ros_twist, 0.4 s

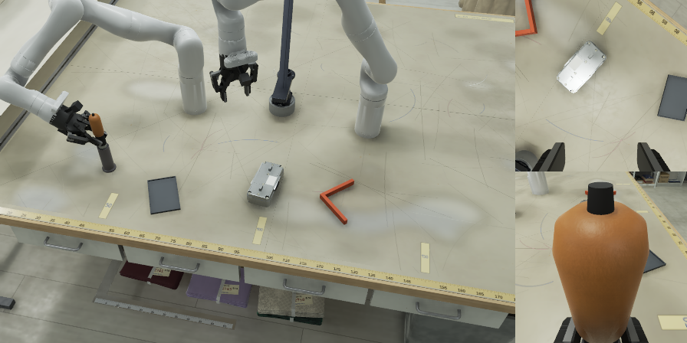R 433 -537 144, 0 85 -53, 100 0 0, 34. L 399 -71 372, 1 2 -100, 58 -82 -1, 62. Camera 1592 259 1328, -68 -15 -72, -21 98 -1

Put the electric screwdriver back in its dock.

right_twist: {linear: {x: 0.000, y: 0.000, z: 0.000}, angular: {x: 0.00, y: 0.00, z: 0.00}}
right_gripper: {position: 0.062}
left_twist: {linear: {x: 0.000, y: 0.000, z: 0.000}, angular: {x: 0.00, y: 0.00, z: 0.00}}
left_gripper: {position: 0.062}
